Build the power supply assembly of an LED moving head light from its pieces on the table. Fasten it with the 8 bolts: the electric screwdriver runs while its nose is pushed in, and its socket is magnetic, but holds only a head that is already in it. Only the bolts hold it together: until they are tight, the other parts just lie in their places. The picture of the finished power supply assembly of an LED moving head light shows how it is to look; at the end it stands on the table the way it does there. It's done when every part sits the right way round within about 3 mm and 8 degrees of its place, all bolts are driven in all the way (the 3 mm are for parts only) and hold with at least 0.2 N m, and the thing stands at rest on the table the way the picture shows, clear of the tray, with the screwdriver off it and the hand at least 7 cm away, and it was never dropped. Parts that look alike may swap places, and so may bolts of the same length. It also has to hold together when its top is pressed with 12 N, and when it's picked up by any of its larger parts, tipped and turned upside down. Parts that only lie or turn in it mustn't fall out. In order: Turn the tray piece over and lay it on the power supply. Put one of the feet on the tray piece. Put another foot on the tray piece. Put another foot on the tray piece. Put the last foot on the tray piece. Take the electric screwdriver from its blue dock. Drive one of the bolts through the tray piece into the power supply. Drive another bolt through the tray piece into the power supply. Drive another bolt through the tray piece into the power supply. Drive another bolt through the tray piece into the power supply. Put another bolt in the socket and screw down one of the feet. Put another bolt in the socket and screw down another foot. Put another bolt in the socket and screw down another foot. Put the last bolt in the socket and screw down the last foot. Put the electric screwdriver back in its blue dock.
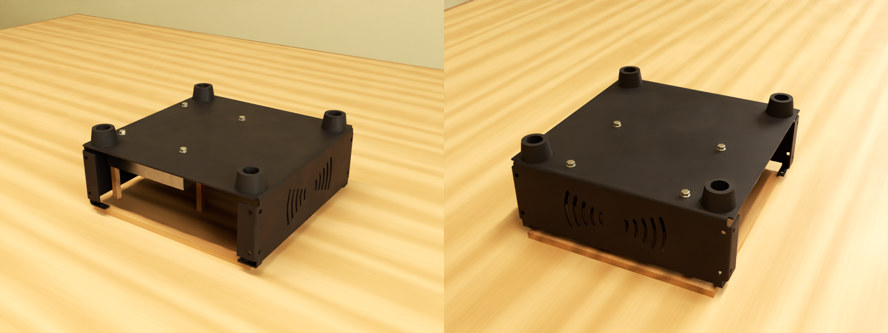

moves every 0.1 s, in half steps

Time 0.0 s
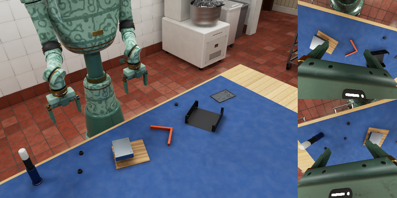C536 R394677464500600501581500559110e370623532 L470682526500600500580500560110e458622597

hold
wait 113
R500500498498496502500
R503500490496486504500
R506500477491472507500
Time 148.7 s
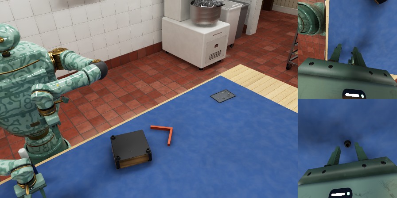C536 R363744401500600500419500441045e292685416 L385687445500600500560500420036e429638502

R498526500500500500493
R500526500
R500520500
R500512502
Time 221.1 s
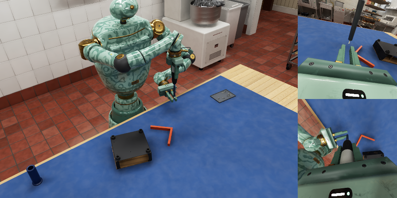C536 R524678545501600500536500407030e457642522 L523719544536516408407500464015e557699643

R490498495500502500500 L495498512
R481498486500504500500 L500498520
R469500473500508500500 L515500534506500501500
R454502459500514500500 L536504544514500503500
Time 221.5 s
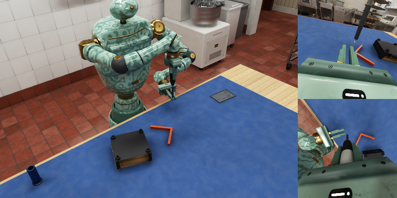C536 R520678542501600500533500406030e453642519 L524719548536517408407500464011e558698647

R440504443500522500500 L562512545525500507500
R430502434500528500500 L584520543535500508500
R423502428500534502500 L594524544543502511500e555404550
R419502427500538502500 L596524546549504511500
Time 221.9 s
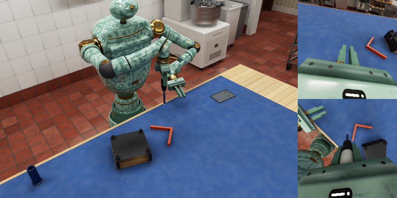C536 R506679528502600500514500401030e438642508 L540723558533541415406503465011e568683658

R417502427502540502500 L597526548555504514500
R417504427502542502500 L597526550557504516500
R419506427500544502500 L595524552559504516500
R421506429500544500500 L595522552561506516500
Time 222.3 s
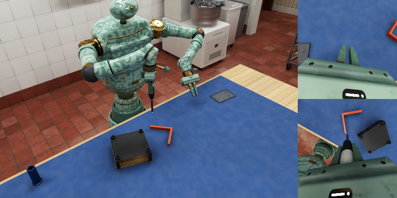C536 R489681513501600500484500401030e419641501 L561729568525574437405506470011e574664666

R421504429500542500500 L593520552558506518500
R421504427500540502500 L593518554556506518500
R421504427500538502500 L593518554554508518500
R423504428500536502500 L591518550550508517500
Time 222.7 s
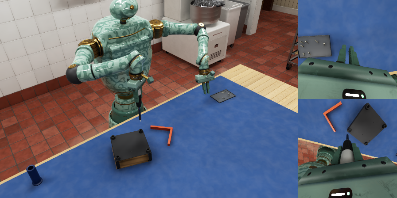C536 R472682497501600500456500410030e401642499 L581732579511595471403504477011e576656664

R423506430500532502500 L590520548544506517500
R430512438500526500500 L582524545539506514500
R443522452498518500500 L566530537527504509500
R461528466498512500500 L546532525518502504500
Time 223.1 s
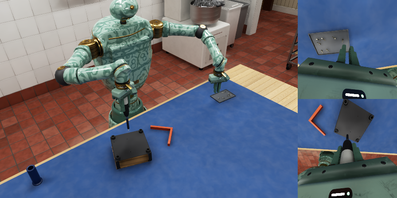C536 R458686484501600500439500421030e388644501 L598737588500600496402499482011e577657655

R482524484 L523530514
R494516497 L506522505
R500508502 L500512502
R500500502
